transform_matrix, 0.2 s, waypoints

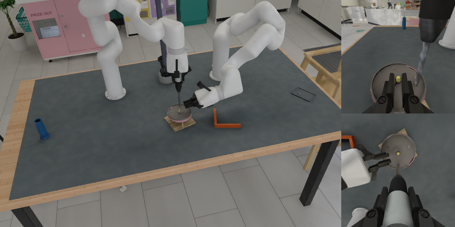R 361 -3 247, 0 1 -100, -26 -97 -1, 34. L 402 39 108, -2 -98 -21, -100 2 0, 12. Camera 1552 -257 1082, -74 13 -66, 22 97 -6
right matrix: 0.966 -0.260 0.004 0.361 -0.260 -0.966 0.005 -0.003 0.003 -0.006 -1.000 0.247; gripper: 0.034
left matrix: -0.003 -1.000 -0.015 0.402 -0.211 0.016 -0.977 0.039 0.978 0.000 -0.211 0.108; gripper: 0.012

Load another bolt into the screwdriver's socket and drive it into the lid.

right matrix: 0.966 -0.260 0.004 0.361 -0.260 -0.966 0.005 -0.003 0.002 -0.006 -1.000 0.248; gripper: 0.000
left gripper: 0.011
